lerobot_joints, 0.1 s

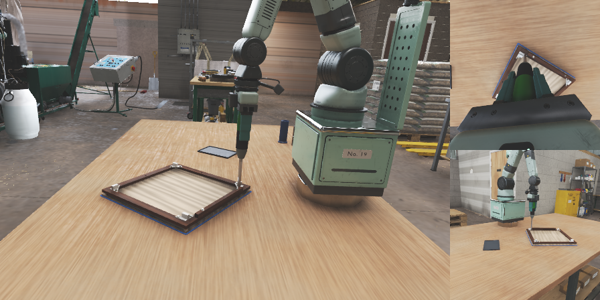R joints -11 20 2 143 -4 17 11, 284 31 187, 0 -1 -100, -9 100 -1, 35. Camera 373 879 396, -4 -96 -29, -100 3 5
{"j1.pos": -10.6, "j2.pos": 20.4, "j3.pos": 2.1, "j4.pos": 143.0, "j5.pos": -4.2, "j6.pos": 16.7, "j7.pos": 11.3, "grip.pos": 37}

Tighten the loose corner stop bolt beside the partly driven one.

{"j1.pos": -10.4, "j2.pos": 21.0, "j3.pos": 2.3, "j4.pos": 143.2, "j5.pos": -4.0, "j6.pos": 15.9, "j7.pos": 11.0, "grip.pos": 27}
